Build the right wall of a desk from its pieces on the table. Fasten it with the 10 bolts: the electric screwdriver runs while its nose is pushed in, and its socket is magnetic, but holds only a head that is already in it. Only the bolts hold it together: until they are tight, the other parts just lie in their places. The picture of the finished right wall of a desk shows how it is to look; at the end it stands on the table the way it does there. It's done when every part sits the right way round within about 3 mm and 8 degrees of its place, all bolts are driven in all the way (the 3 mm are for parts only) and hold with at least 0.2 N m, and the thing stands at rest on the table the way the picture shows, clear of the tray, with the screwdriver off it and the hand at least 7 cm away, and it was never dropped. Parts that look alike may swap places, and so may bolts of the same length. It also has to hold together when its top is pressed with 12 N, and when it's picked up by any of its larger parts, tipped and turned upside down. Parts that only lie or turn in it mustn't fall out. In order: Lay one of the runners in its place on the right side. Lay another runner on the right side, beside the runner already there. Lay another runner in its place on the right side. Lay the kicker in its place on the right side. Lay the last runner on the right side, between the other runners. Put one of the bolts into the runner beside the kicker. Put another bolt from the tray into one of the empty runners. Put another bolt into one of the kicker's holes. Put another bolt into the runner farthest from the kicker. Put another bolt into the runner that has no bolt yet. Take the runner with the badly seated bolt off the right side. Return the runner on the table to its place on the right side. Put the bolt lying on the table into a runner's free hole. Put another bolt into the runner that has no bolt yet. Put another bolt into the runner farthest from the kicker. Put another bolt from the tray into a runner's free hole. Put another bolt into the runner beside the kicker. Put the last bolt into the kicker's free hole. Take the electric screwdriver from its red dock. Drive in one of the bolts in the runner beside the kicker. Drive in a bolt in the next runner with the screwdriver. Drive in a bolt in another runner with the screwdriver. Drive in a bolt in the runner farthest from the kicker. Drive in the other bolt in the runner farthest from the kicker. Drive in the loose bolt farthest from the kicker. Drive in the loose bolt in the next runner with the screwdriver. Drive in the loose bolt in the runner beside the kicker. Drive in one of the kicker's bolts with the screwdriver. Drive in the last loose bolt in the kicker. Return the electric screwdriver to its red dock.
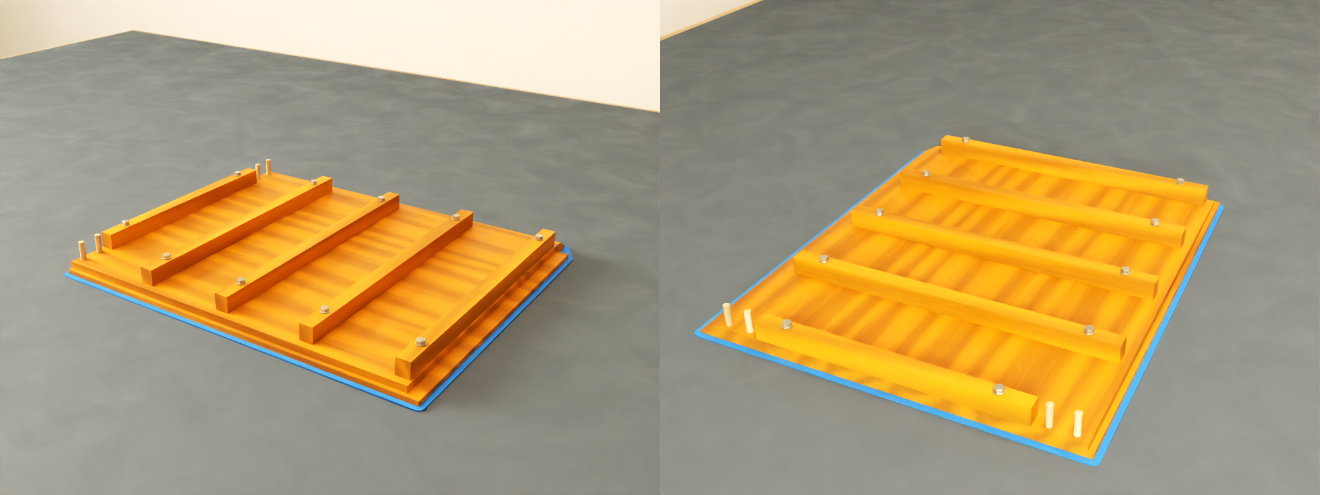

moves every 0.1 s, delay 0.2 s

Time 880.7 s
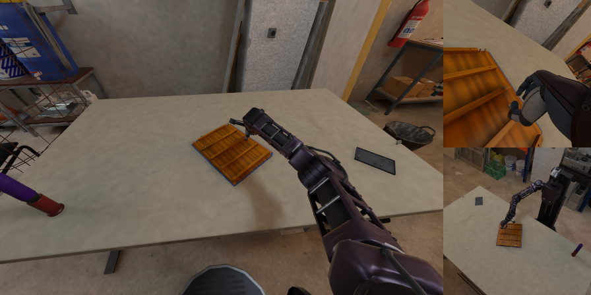C546 R536622384492600505547499588006t514526590i515552592m505536562r492534555l482533550e567583304 E495545

R511509494498512499500e503488503
R509510495499509499500
R506509496499505499500e501498501
R502508497499502499500
R500505499e500497501
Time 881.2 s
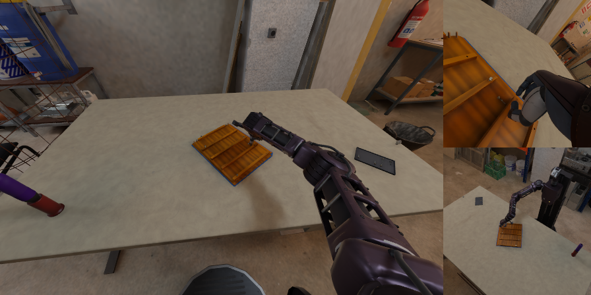C546 R542627381496600504563500577006t514526590i515552592m505536562r492534555l482533550e569579305 E495545

R499503499
hold
hold
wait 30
R498499500501501500500
hold
